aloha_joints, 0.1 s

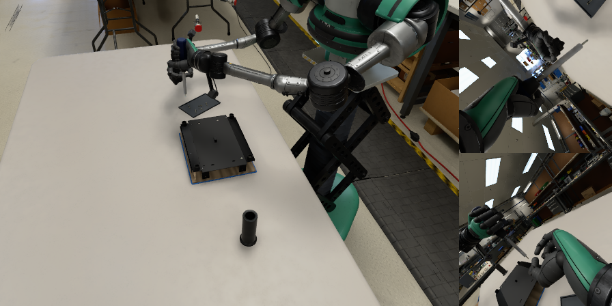R joints 6 29 13 72 120 -71 -19, 476 -294 164, 3 99 -12, 99 -2 16, 0, tips 18 37 105, 19 57 106, 6 44 73, -10 41 65, -21 39 59. L joints 73 9 -87 74 -34 5 11, 561 -244 288, 82 -56 -7, 57 81 12, 0, tips 35 -64 103, 20 -38 67, 5 -37 67, -9 -33 63, -22 -32 60. Torso joints 311. Base. Camera 865 750 819, -36 -64 -68, -88 48 1
[1.277, 0.153, -1.525, 1.300, -0.590, 0.093, 0.194, 0.00, 0.035, -0.064, 0.103, 0.020, -0.038, 0.067, 0.005, -0.037, 0.067, -0.009, -0.033, 0.063, -0.022, -0.032, 0.060, 0.110, 0.502, 0.224, 1.257, 2.102, -1.241, -0.333, 0.00, 0.018, 0.037, 0.105, 0.019, 0.057, 0.106, 0.006, 0.044, 0.073, -0.010, 0.041, 0.065, -0.021, 0.039, 0.059, 0.311, 0.000, 0.000, 0.000]

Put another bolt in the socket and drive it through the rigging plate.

[1.182, 0.228, -1.514, 1.358, -0.620, 0.004, 0.150, 0.00, 0.035, -0.065, 0.102, 0.021, -0.045, 0.058, 0.005, -0.046, 0.058, -0.011, -0.043, 0.053, -0.022, -0.041, 0.047, 0.149, 0.572, 0.172, 1.233, 1.999, -1.282, -0.450, 0.00, 0.018, 0.040, 0.104, 0.019, 0.055, 0.105, 0.006, 0.043, 0.071, -0.010, 0.041, 0.062, -0.021, 0.039, 0.056, 0.311, 0.000, 0.000, 0.000]
